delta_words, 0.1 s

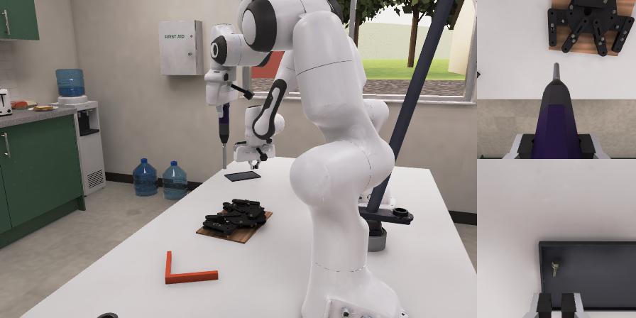R 71 498 1681, 0 100 -1, -92 0 -40, 8. L -53 186 1288, -2 100 1, -34 0 -94, 34. Camera 545, 0 26 96, 100 1 0

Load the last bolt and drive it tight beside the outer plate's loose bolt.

R right 2 down 6 near 2 cw 2 open 6 L up 1 close 10
